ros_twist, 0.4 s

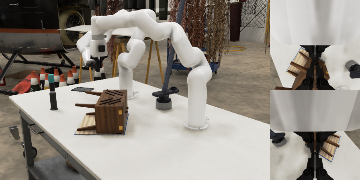R 310 -272 253, 8 88 -47, 100 -9 0, 2. L 314 -233 284, 0 0 -100, -100 8 0, 5. Camera 1191 1366 635, -56 -78 -27, -81 58 -2

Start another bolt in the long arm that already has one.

right_twist: {linear: {x: -0.002, y: -0.008, z: -0.001}, angular: {x: 0.00, y: 0.00, z: 0.00}}
right_gripper: {position: 0.005}
left_twist: {linear: {x: 0.000, y: 0.000, z: 0.000}, angular: {x: 0.00, y: 0.00, z: 0.00}}
left_gripper: {position: 0.000}
